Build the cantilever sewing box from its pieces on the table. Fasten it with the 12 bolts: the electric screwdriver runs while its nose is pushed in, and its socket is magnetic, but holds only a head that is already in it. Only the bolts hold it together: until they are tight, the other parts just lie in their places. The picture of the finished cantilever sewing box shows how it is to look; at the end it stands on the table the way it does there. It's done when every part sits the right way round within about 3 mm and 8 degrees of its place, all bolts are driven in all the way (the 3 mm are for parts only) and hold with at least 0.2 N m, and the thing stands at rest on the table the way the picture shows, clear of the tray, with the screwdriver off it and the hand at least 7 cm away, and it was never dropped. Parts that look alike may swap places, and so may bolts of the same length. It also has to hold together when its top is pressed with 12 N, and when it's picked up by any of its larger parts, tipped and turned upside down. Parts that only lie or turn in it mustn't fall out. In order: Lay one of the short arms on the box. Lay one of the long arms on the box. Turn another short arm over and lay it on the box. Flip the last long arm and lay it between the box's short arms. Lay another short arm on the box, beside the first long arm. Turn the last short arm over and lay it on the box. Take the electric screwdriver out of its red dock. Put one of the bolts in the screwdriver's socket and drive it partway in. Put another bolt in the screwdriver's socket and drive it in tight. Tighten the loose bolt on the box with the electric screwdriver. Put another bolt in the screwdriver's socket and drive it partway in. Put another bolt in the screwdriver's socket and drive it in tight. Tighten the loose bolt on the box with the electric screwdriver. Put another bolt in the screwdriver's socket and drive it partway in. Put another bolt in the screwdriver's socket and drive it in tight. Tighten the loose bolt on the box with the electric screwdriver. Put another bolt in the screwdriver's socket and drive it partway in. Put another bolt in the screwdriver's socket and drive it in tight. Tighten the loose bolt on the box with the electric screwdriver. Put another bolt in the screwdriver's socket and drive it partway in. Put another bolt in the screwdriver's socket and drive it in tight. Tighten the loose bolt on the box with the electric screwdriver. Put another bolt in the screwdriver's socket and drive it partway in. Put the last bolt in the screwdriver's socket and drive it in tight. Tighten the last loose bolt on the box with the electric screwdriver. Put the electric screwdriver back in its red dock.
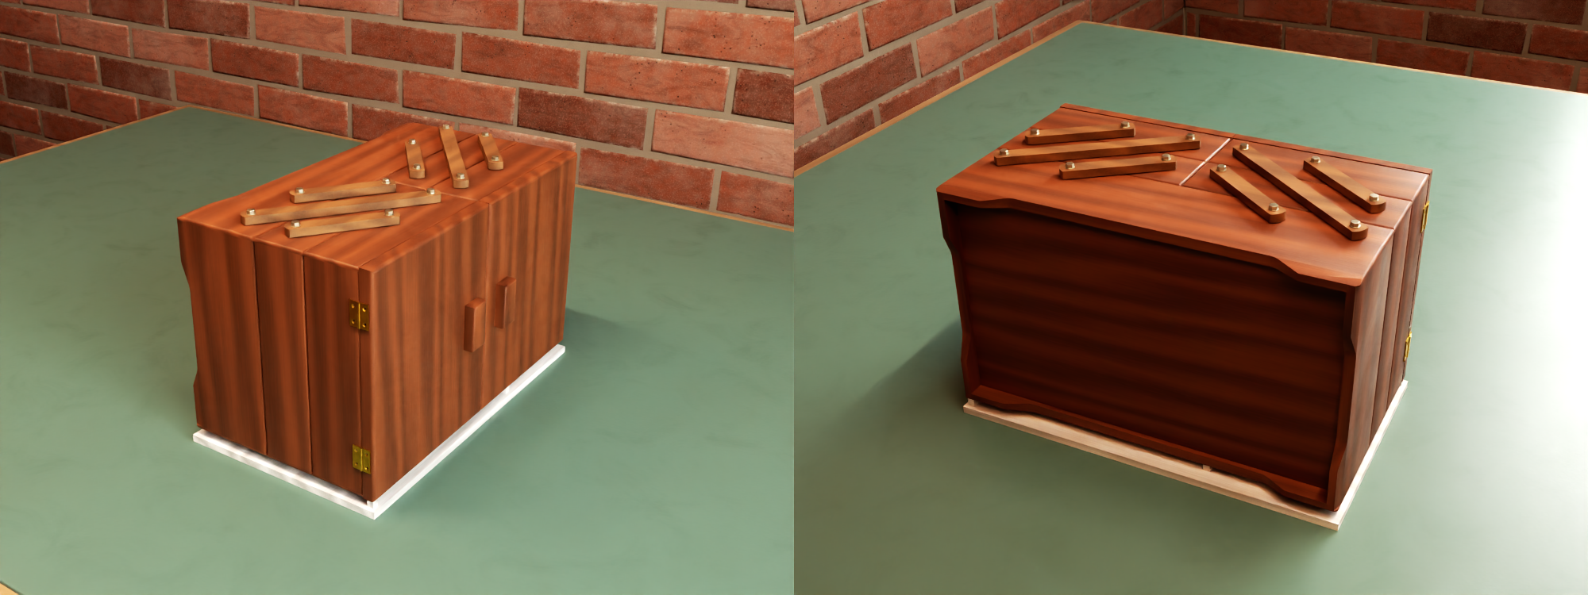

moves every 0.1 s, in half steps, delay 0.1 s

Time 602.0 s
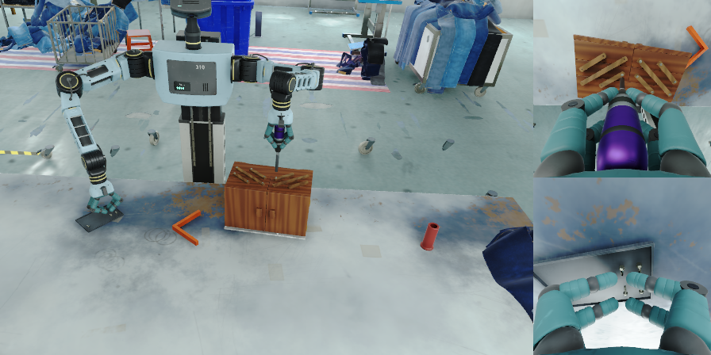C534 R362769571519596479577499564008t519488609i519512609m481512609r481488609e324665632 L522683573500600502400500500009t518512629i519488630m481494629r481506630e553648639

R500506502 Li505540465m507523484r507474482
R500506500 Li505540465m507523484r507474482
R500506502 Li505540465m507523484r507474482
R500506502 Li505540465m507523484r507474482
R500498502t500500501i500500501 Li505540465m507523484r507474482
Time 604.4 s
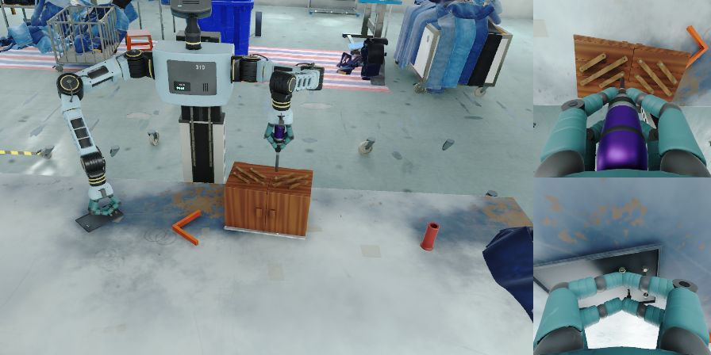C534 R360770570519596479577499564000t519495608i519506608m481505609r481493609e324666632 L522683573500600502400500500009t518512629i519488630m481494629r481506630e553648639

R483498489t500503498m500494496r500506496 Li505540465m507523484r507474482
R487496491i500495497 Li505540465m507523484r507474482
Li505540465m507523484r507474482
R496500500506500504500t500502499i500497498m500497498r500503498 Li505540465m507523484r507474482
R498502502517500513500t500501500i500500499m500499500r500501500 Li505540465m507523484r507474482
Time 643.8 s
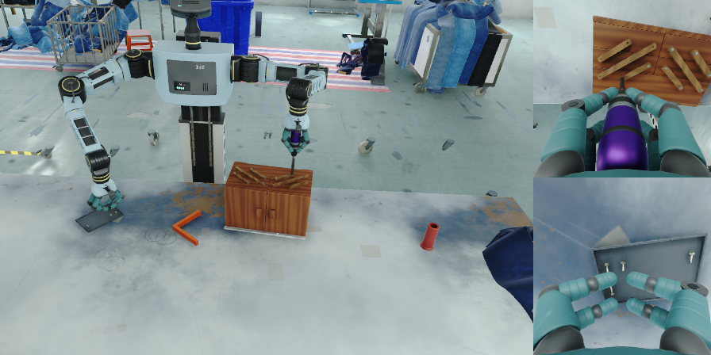C534 R362765573500600497426498432010t519487609i519513609m481513609r481487609e326669630 L537691580500600501400500500008t518512629i519488630m481494629r481506630e559652651

Li505540467m506524484r506473482
L502490502i505540467m506524484r506473482
L502468502i505540467m506524484r506473482
L488442495i505540466m506524484r506473481
L467422485i505540466m506524484r506473481
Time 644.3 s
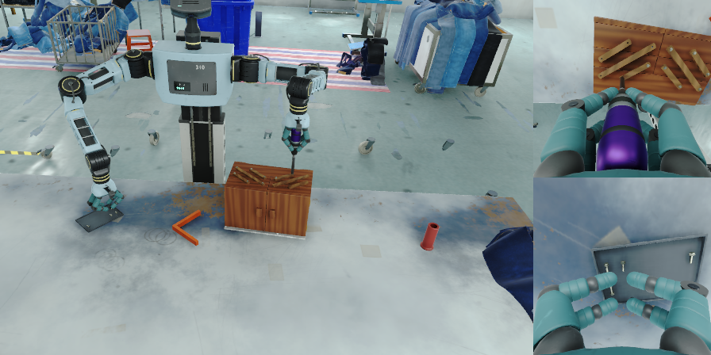C534 R362765573500600498426498432010t519487609i519513609m481513609r481487609e326669630 L537687580500600502400500500008t518512629i519488630m481494629r481506630e558651650

L438432477i505540466m506524484r506473481
L416462467500500498500i505540467m506524484r506473482
L422496468i505540467m506524484r506473482
L446522478i505540466m506524484r506473481
L471526490i505540466m506524484r506473481
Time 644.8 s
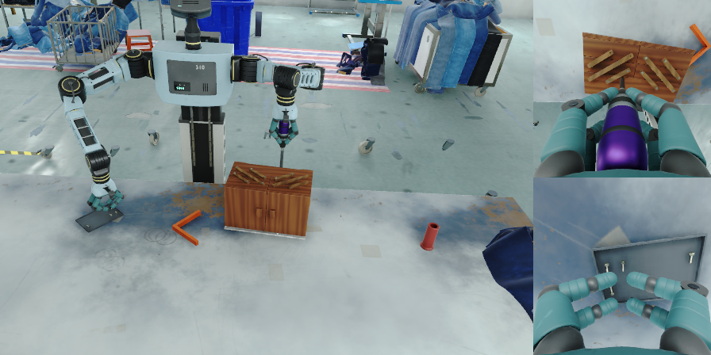C534 R362766573500600498426498432010t519487609i519513609m481513609r481487609e326669630 L523681573501600502400501500008t518512629i519488630m481494629r481506630e553648639

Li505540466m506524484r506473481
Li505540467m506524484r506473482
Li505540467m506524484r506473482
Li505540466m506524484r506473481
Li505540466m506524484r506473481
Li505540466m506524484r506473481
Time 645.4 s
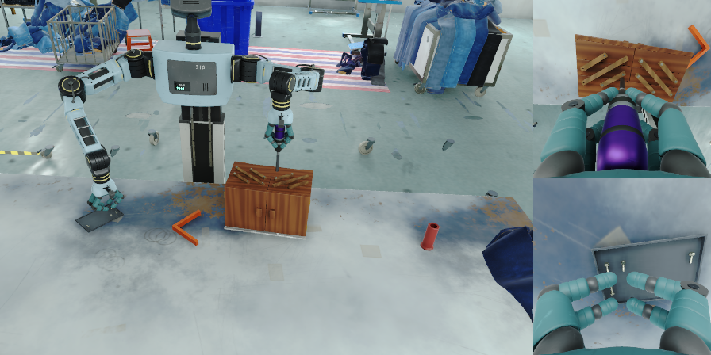C534 R362765573500600497426498432010t519487609i519513609m481513609r481487609e326669630 L522683573501600502400501500008t518512629i519488630m481494629r481506630e552649639

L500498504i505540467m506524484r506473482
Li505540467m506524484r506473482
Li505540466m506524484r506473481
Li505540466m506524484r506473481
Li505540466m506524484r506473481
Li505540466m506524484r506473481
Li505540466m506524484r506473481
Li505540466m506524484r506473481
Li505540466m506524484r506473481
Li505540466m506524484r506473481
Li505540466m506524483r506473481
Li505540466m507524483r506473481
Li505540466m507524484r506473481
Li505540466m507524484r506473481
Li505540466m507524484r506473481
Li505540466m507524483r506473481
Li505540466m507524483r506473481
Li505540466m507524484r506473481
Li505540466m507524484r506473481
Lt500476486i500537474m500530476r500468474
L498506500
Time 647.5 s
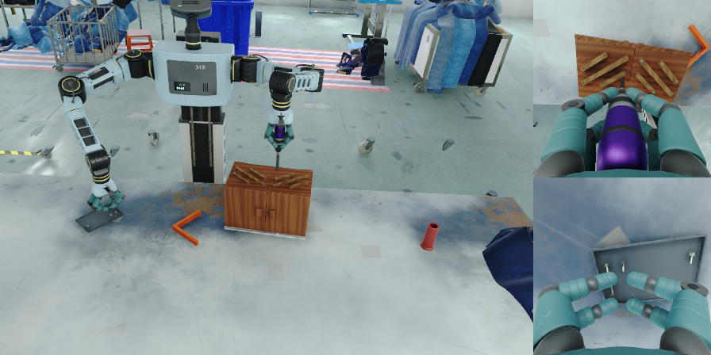C534 R362765573500600497426498432010t519487609i519513609m481513609r481487609e326669630 L522683573501600502400501500008t519512629i519488630m481494629r481506630e553649639

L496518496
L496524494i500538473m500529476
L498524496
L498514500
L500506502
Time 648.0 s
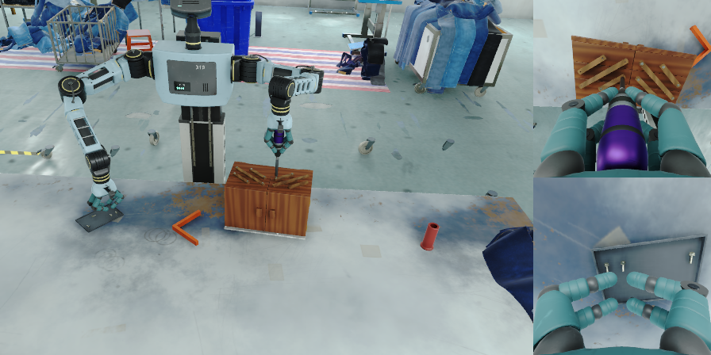C534 R362765573500600497426498432010t519487609i519513609m481513609r481487609e326669630 L522688572501600502400501500008t520512629i519487630m481495629r481505629e552650638

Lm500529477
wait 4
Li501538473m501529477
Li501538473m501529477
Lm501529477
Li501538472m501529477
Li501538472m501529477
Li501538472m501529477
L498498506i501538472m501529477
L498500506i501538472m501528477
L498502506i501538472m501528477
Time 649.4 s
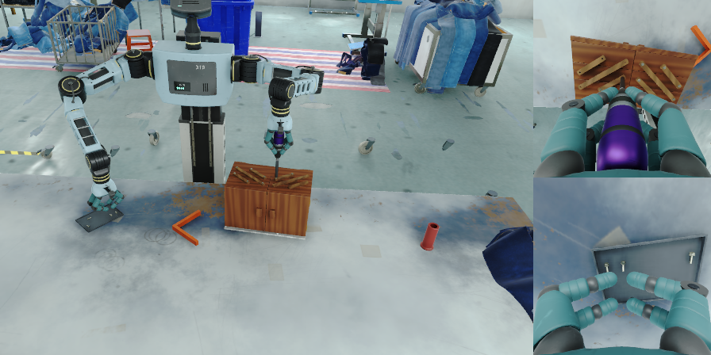C534 R362765573500600497426498432010t519487609i519513609m481513609r481487609e326669630 L522688572501600502400501500008t520512629i519487630m481495629r481505629e553650639

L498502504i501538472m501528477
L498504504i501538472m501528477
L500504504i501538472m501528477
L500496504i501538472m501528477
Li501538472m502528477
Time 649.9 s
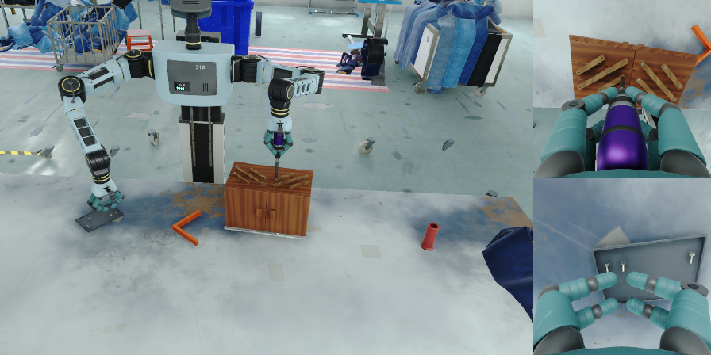C534 R362765573500600497426498432010t519487609i519513609m481513609r481487609e326669630 L522689572501600501400501500008t520512629i519487630m481495629r481505629e553651639

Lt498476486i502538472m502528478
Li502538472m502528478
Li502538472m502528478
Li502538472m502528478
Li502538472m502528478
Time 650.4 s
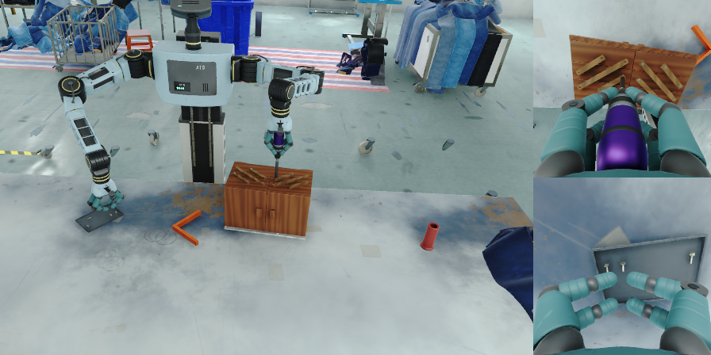C534 R362765573500600497426498432010t519487609i519513609m481513609r481487609e326669630 L522689572501600502400501500008t520512629i519487630m481495629r481505629e553651639

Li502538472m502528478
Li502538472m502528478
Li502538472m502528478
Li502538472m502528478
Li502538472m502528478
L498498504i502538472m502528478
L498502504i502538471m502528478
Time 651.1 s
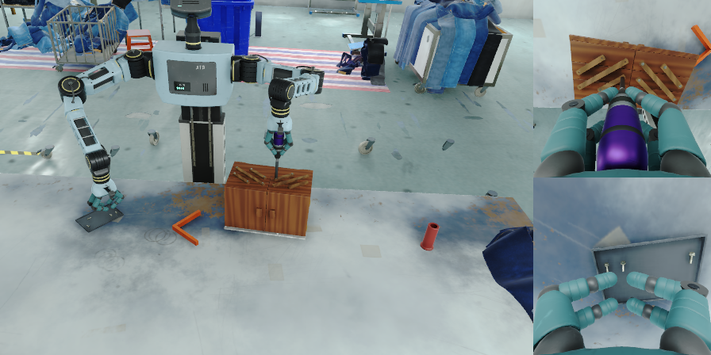C534 R362765573500600497426498432010t519487609i519513609m481513609r481487609e326669630 L522689572501600502400501500008t520512629i519487630m481495629r481505629e553651639

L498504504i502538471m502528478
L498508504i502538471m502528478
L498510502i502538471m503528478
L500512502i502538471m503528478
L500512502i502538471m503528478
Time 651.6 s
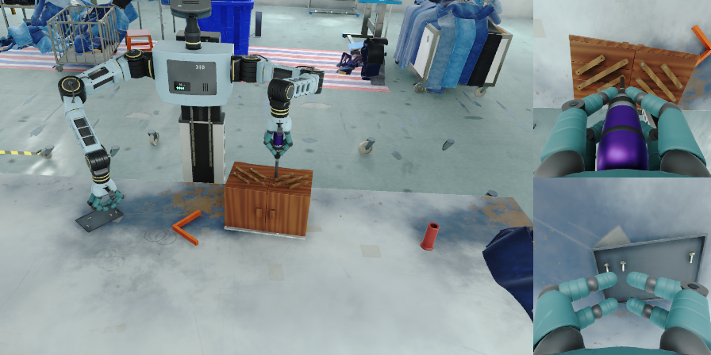C534 R362765573500600497426498432010t519487609i519513609m481513609r481487609e326669630 L522690572501600501400501500008t520511629i519487630m481495629r481505629e553651639

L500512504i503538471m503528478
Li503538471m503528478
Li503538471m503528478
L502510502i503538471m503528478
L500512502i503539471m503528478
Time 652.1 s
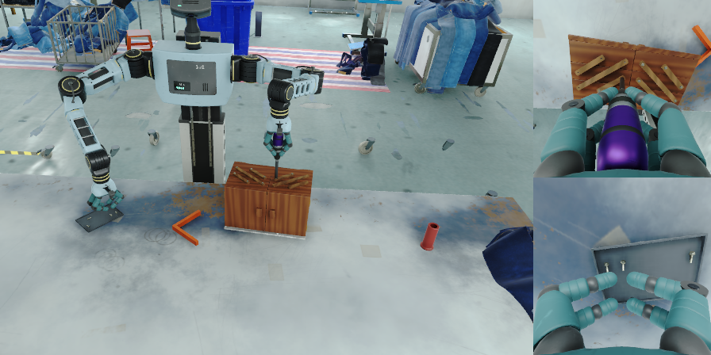C534 R362765573500600497426498432010t519487609i519513609m481513609r481487609e326669630 L521690572501600501400501500008t520511629i519487630m481495629r481505629e553651639

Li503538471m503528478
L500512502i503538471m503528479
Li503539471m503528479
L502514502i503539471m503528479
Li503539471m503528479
